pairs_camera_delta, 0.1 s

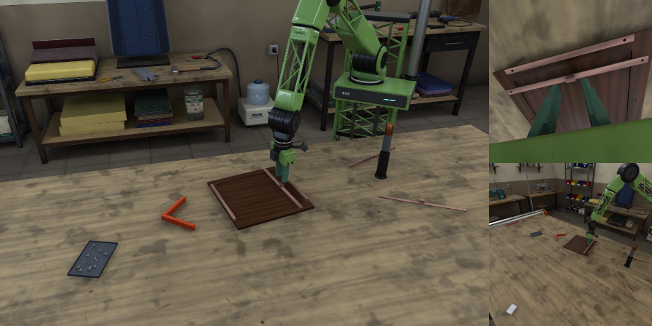R 140 59 1542, 1 86 50, 40 46 -79, 36. Base. Camera 874, -1 -87 -50

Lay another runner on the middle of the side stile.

position x=+0 y=-3 z=-2 rotation rx=+0.1 ry=+0.0 rz=+0.0 | base forward=+0 left=+0 turn_left=+0.0
